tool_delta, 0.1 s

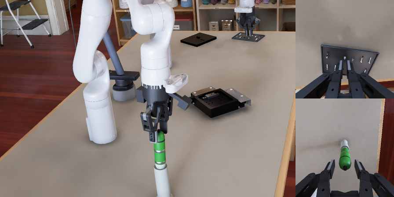R -43 624 1062, -6 100 -3, -50 -5 -86, 50. L 442 812 2307, 6 99 10, -87 0 49, 9. Camera 851, -5 44 90, 99 12 0

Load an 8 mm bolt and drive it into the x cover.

R500500522 L500500500500500500501
